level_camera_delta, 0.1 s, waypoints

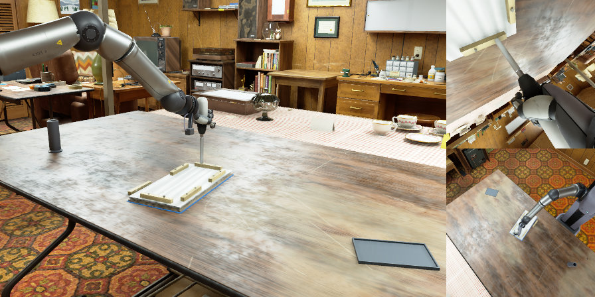R -12 278 1290, 92 20 34, -39 40 83, 0, tips 31 55 86, 17 30 59, 5 28 61, -8 28 59. Base. Camera 438, 0 27 96, 100 -1 0

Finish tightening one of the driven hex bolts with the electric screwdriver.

R495487500501501500500t497507496i500507486m501508481r501507478 B500500500
